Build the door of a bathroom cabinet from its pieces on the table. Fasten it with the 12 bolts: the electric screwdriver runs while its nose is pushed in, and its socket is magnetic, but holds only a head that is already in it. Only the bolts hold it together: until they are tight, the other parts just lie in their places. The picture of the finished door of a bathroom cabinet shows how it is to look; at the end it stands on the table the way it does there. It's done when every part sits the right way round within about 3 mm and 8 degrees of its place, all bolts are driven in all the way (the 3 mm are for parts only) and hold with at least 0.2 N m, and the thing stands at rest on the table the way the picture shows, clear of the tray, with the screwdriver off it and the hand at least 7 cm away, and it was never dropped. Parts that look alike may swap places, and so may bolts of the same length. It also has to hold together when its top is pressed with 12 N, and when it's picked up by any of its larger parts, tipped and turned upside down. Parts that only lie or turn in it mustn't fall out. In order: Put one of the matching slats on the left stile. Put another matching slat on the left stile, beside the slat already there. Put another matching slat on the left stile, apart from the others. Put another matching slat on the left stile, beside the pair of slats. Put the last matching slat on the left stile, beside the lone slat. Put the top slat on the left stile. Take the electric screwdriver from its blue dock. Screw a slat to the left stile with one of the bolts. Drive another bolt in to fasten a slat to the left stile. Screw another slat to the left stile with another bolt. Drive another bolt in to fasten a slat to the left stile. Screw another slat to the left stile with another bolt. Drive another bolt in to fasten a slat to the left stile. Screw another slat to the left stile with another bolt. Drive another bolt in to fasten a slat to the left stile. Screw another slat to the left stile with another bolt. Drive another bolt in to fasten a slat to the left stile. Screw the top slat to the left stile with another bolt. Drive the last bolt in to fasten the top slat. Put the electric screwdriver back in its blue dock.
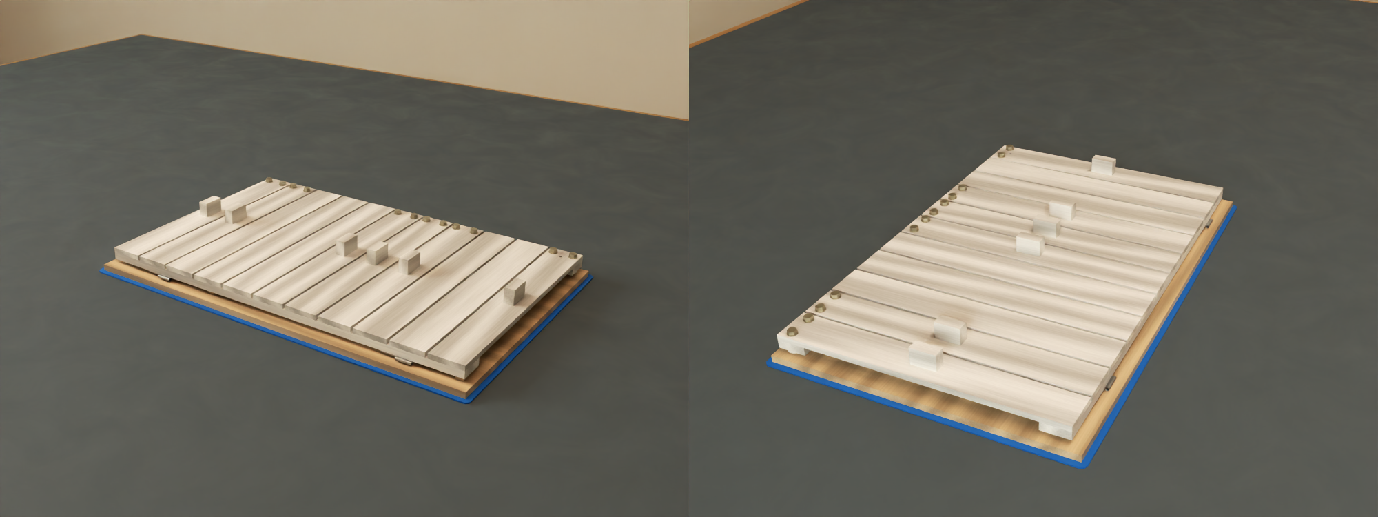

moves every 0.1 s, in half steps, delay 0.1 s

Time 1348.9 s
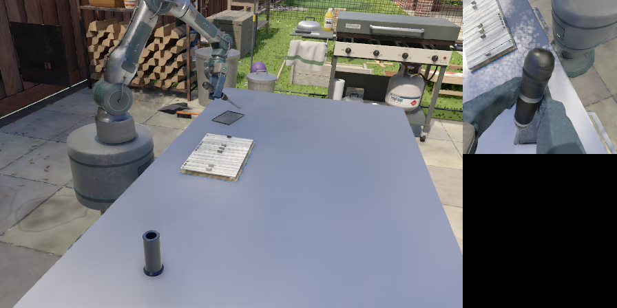C527 R483641660485587453441530575026e428536640

R490450413483478528500
R492452408482476527500
R493454411481476526500
R490456411478476524500
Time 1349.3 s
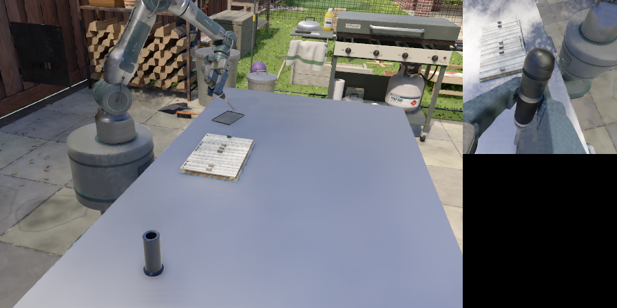C527 R482631643477578442425524562026e428534635

R487458413476476524500
R487462413476476525500
R489470417476476523500
R491474422475476521500
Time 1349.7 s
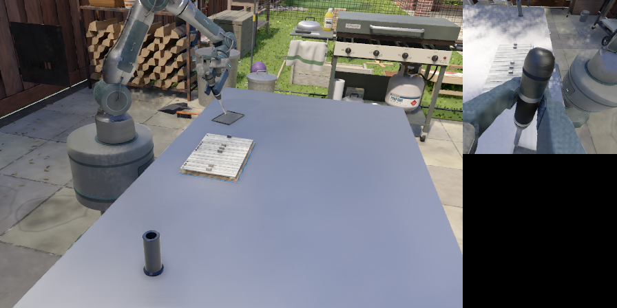C527 R480624626475564427412517545026e426533631

R490478429474476520500
R489484434474476519500
R490490444474476517500
R493494456474476517500
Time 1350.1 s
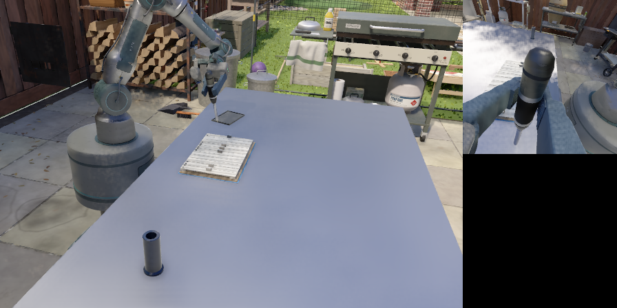C527 R478620611480547414404510528026e425532629

R495500470477478515500
R498508482480482511500
R499510492485488507500
R500512498490492503500
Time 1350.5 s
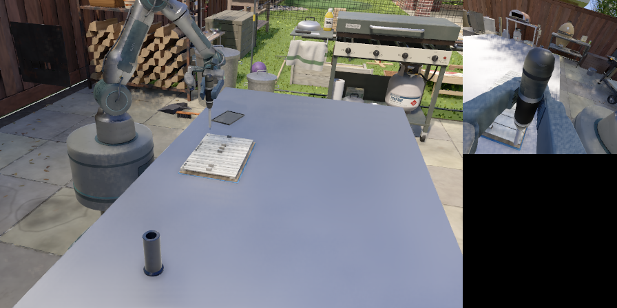C527 R477620604489531405401502512026e427533631

R500508500
hold
R498498500502500500500
hold
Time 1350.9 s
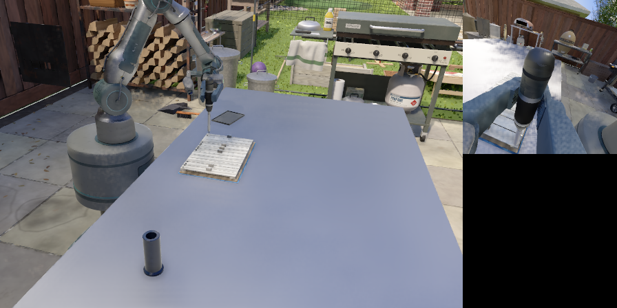C527 R478622604492526404400501508026e429535633

hold
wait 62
R498498496
hold
R498500496
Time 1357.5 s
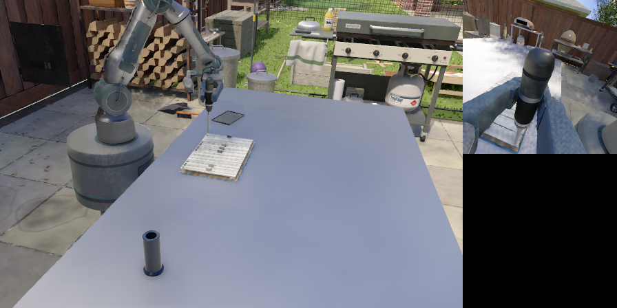C527 R478622604492526404400501508026e429534633

hold
hold
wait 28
R496498498
R496502496
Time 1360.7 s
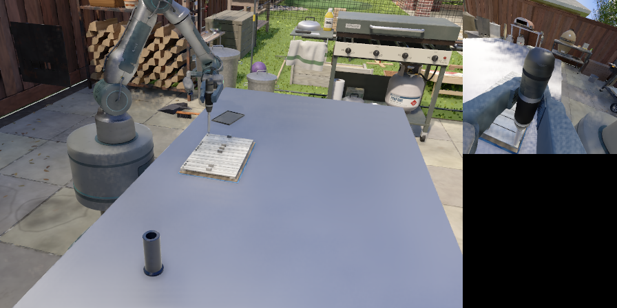C527 R478623603492526404400501508026e429535633

R496504496
hold
R498498498
hold
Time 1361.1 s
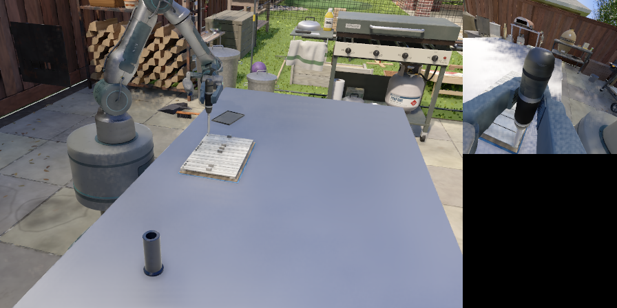C527 R478624603492527404400501508026e430535633

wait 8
R498500498
R498504500
R498506500
R498506500
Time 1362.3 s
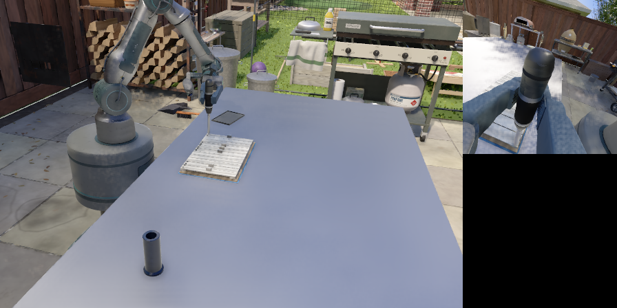C527 R478625603492527404400501508026e430535633

R498508498
R498508498500500500500
hold
R498504496
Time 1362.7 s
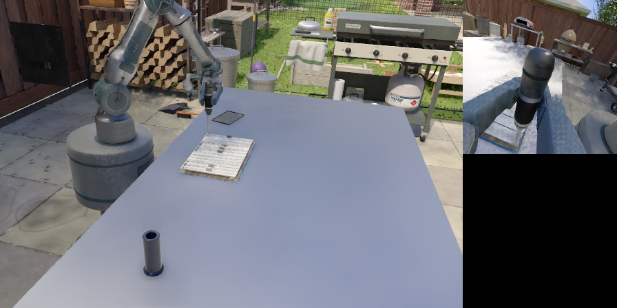C527 R478626603492526404400501508026e431536634

hold
R500504496
hold
R500504496
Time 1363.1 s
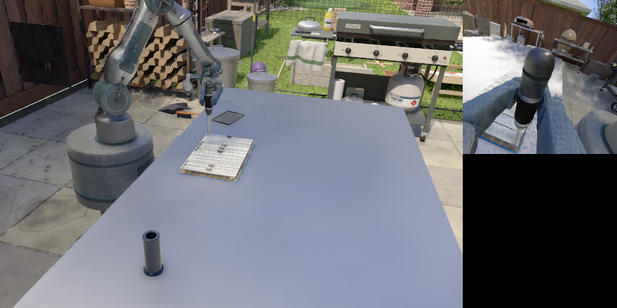C527 R478626603492527404400501508026e431535634

hold
hold
R498504496
R498506496
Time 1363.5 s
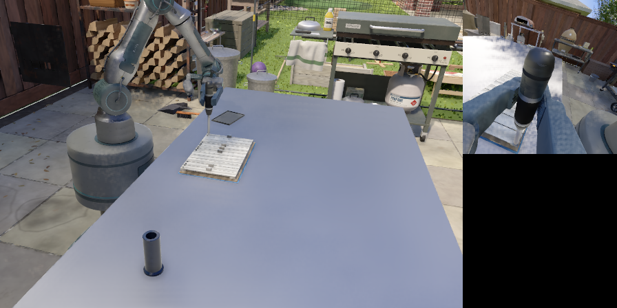C527 R478626603492527404400500508026e431536634

hold
hold
hold
R500506498
